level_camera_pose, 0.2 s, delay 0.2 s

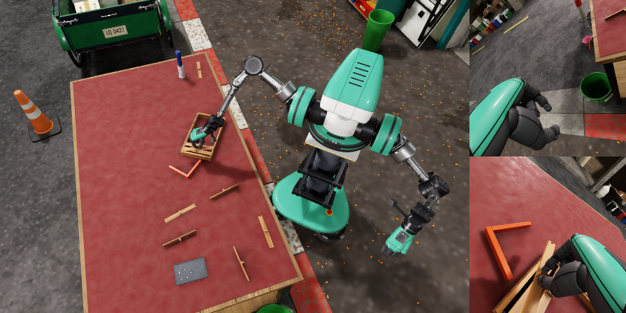R -231 1479 1079, -6 100 -1, -100 -6 -6, 0, tips 16 37 125, 16 55 126, 7 45 64, -10 42 57, -21 41 52. L 582 1318 446, -1 100 0, 67 0 74, 14, tips 15 -26 124, 15 -67 126, 7 -43 75, -10 -40 66, -21 -39 59. Base. Camera 1579, -1 83 56, 100 2 0
R442870520494600499400494494000t500500500i500500500m500500500r500500500l500500500 L645829361499600500567500574014t500500500i500500500m500500500r500500500l500500500 B500500500

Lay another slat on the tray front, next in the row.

R443871537495600501402494521000t501508497i501493497l501500500 Li500500499
